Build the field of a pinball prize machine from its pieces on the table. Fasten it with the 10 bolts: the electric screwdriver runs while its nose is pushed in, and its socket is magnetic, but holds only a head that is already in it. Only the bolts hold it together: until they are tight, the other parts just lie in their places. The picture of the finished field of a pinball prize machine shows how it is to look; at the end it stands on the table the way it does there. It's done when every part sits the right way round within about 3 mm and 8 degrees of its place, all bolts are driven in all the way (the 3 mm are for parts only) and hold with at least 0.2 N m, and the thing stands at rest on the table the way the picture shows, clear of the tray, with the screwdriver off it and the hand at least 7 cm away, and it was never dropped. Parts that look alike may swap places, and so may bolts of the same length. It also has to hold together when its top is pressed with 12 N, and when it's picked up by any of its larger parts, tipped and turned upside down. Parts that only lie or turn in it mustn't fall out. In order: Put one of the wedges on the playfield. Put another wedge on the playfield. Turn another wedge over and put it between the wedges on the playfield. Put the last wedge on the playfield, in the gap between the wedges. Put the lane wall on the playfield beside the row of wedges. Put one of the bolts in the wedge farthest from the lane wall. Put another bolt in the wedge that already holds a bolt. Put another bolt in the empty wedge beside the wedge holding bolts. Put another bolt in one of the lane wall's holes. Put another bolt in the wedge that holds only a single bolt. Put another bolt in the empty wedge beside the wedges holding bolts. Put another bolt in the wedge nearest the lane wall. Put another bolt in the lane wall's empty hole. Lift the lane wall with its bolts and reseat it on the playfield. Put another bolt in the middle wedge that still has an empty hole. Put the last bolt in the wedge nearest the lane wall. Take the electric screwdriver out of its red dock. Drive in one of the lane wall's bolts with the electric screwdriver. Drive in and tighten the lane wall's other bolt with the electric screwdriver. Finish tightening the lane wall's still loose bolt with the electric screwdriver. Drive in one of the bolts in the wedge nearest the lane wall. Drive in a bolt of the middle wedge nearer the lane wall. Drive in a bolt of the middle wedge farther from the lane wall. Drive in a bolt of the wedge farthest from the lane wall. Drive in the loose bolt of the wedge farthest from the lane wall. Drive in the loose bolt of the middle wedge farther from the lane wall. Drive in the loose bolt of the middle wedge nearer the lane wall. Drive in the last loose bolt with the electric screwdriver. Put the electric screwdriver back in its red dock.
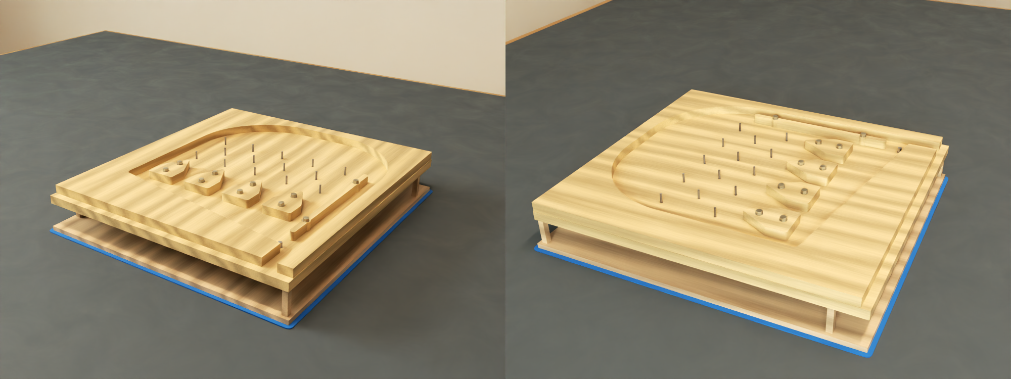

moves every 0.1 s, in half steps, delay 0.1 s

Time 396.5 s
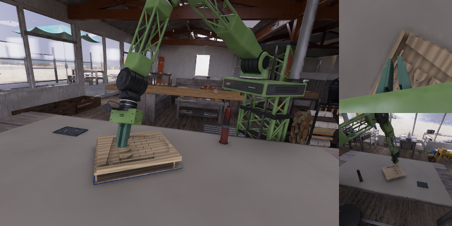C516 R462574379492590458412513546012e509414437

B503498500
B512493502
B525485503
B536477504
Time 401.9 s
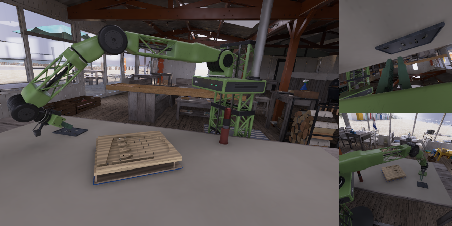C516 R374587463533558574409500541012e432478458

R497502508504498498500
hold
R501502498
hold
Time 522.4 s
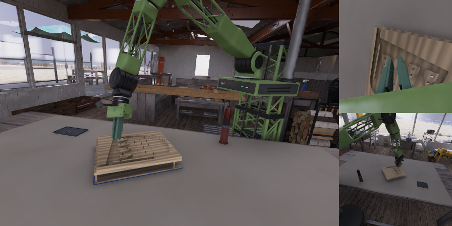C516 R451575398497591458428528564012e494413450

R455498540496528473500
R455498540496528473500
R455500540495528475500
R455502540495528475500
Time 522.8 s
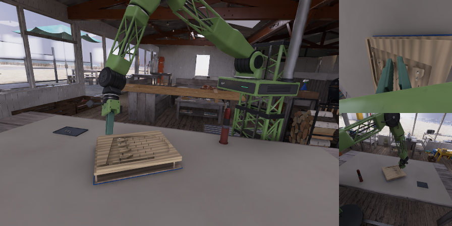C516 R441575407505589455450542576012e487416460

R455500540495530475500
R455500540495530475500
R455502540495528475500
R455504540495528475500
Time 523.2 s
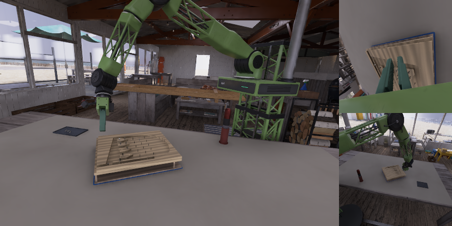C516 R432575415511586449476552582012e480421470

R455504540495528475500
R455502540495528475500
R453504539495528475500
R453504539495528475500
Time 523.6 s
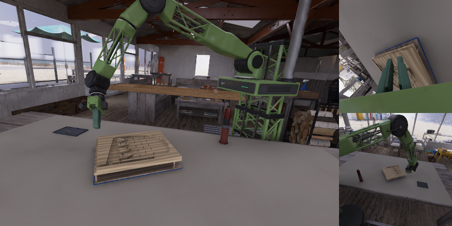C516 R422575424516581444503557582012e474428480

R453502539495528475500
R455504540493530474500
R453506539495530475500
R453506539495528475500
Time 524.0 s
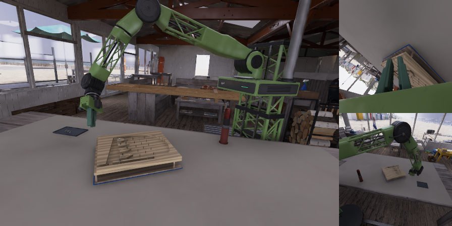C516 R412576432518576437531556577012e468436490

R455506540495528475500
R454508542495528475500
R454506542495528475500
R453508539495528475500
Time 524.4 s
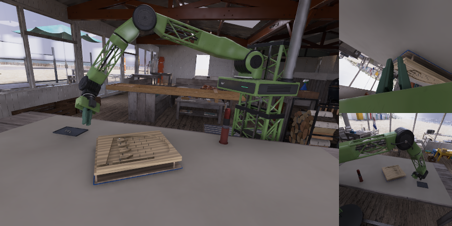C516 R402577441518570431556551565012e464444499

R453508539495530475500
R453508539495530475500
R452508541495528475500
R452510541494528477500
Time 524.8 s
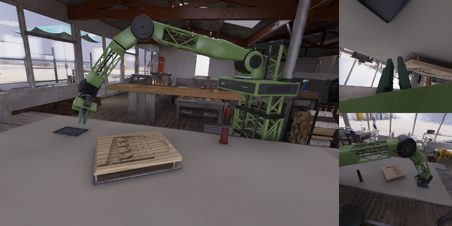C516 R392579449515564425577540549012e461453508

R453510539494530477500
R453510539495530475500
R452512541495528475500
R452516541495528475500
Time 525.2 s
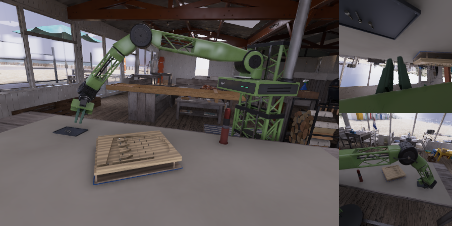C516 R382581458509559420592526530012e458462516

R455518540495528475500
R458518535495526478500
R462520533496524481500
R468518527498520484500
